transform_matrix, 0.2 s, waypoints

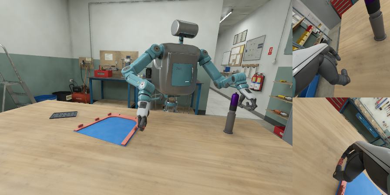R 537 -484 43, 2 -1 -100, 83 -55 2, 14, tips 18 27 107, 17 66 108, 7 45 63. L 569 199 101, 1 -2 -100, -100 7 -2, 21, tips 17 -21 106, 17 -72 108, 6 -44 74. Base. Camera 1102 -691 353, -91 35 -24, 35 94 4
right matrix: 0.555 0.832 0.016 0.537 0.832 -0.555 -0.006 -0.484 0.004 0.017 -1.000 0.043; gripper: 0.014; thumb: 0.018 0.027 0.107; index: 0.017 0.066 0.108; middle: 0.007 0.045 0.063
left matrix: -0.070 -0.997 0.015 0.569 -0.997 0.070 -0.021 0.199 0.020 -0.016 -1.000 0.101; gripper: 0.021; thumb: 0.017 -0.021 0.106; index: 0.017 -0.072 0.108; middle: 0.006 -0.044 0.074
base: 0.000 0.000 0.000

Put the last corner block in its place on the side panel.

right matrix: 0.555 0.831 0.020 0.548 0.832 -0.555 -0.008 -0.530 0.004 0.021 -1.000 0.040; gripper: 0.000; thumb: 0.018 0.031 0.105; index: 0.018 0.060 0.106
left matrix: -0.071 -0.997 0.015 0.569 -0.997 0.070 -0.021 0.199 0.020 -0.016 -1.000 0.101; gripper: 0.022; thumb: 0.017 -0.022 0.106; index: 0.016 -0.072 0.108
